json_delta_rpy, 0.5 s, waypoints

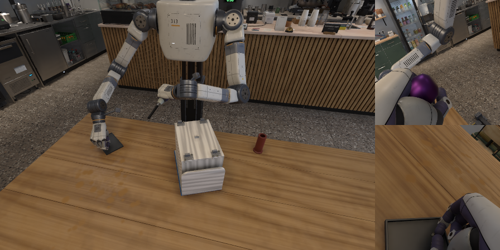R 509 -333 11, 3 10 -99, 95 31 6, 0, tips 18 40 106, 19 53 107, 7 44 67, -10 42 59, -21 40 54. L 329 -45 236, -44 -22 -87, 24 90 -35, 0, tips 36 -65 102, 20 -36 71, 5 -35 70, -9 -32 63, -22 -31 61. Base. Camera 1103 223 712, -77 -16 -62, -21 98 0

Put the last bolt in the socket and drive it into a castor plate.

{"right": {"position": {"x": -2.1, "y": 9.8, "z": 50.0}, "rotation": {"roll": 1.6, "pitch": 1.8, "yaw": 6.3}, "thumb": {"thumb_x": 1.4, "thumb_y": 11.2, "thumb_z": -6.3}, "index": {"index_x": 2.5, "index_y": -10.7, "index_z": -6.4}, "middle": {"middle_x": 0.0, "middle_y": 0.5, "middle_z": -2.3}, "ring": {"ring_x": -0.8, "ring_y": 0.5, "ring_z": -2.3}, "little": {"little_x": -0.3, "little_y": 1.1, "little_z": -1.7}}, "left": {"position": {"x": -0.6, "y": 0.1, "z": 1.3}, "rotation": {"roll": 0.0, "pitch": -0.3, "yaw": 0.0}, "thumb": {"thumb_x": -2.2, "thumb_y": -4.7, "thumb_z": -3.2}, "index": {"index_x": 2.1, "index_y": -6.8, "index_z": -18.5}, "middle": {"middle_x": 1.2, "middle_y": -10.0, "middle_z": -13.0}, "ring": {"ring_x": -1.4, "ring_y": -9.9, "ring_z": -8.0}, "little": {"little_x": -0.1, "little_y": -10.9, "little_z": -13.1}}}
